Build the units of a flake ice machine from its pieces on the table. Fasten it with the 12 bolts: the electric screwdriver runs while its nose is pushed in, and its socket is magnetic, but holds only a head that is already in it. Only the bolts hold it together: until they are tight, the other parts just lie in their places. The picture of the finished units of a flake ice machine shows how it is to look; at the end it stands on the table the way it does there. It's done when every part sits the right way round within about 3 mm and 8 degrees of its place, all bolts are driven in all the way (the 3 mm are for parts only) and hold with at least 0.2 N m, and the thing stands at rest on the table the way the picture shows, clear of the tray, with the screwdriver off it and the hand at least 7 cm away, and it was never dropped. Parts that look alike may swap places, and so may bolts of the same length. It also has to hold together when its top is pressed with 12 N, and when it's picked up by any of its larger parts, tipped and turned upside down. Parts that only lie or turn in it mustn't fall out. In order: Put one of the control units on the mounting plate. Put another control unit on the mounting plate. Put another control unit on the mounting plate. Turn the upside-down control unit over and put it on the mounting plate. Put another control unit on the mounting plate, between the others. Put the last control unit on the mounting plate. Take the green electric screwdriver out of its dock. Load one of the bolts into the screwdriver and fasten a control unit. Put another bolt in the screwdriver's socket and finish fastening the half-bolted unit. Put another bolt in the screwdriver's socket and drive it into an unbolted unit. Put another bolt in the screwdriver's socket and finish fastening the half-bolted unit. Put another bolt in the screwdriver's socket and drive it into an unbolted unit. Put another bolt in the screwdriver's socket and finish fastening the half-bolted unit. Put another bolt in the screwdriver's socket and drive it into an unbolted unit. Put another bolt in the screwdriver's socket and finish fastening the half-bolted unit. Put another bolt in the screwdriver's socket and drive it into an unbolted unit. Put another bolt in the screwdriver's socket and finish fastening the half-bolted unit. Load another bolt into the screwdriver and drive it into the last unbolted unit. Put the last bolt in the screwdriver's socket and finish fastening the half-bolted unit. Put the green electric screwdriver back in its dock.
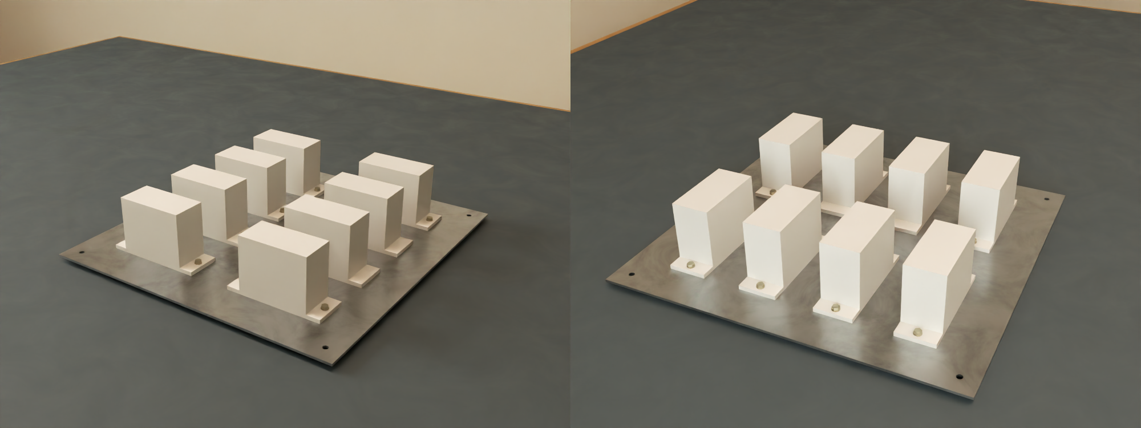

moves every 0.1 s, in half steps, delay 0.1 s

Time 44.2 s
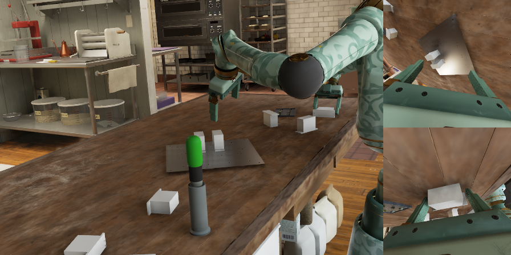C515 R636620722471578445588499453086e693553697 L517573571496586551441539430110e553539479

R500498500500500500460
R500498500500500500460
R500498500500500500490
R500496500500500500490
R500492500500500500490
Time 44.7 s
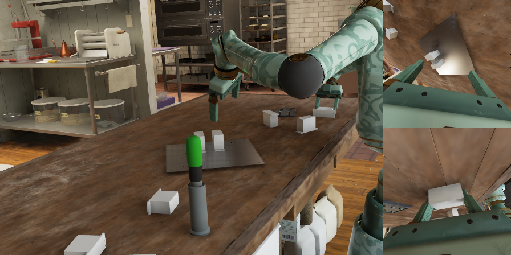C515 R636620722472578445588499453066e693553697 L517573571496586551441539430110e553539479

R500486498
R500476498
R502470500
R502470500
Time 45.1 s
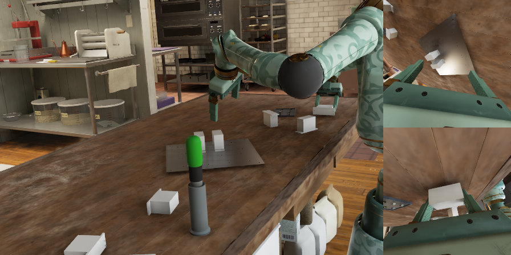C515 R636616722472578445588499453066e694551697 L517573571496586551441539430110e553539479

R500474498
R500486498
hold
hold
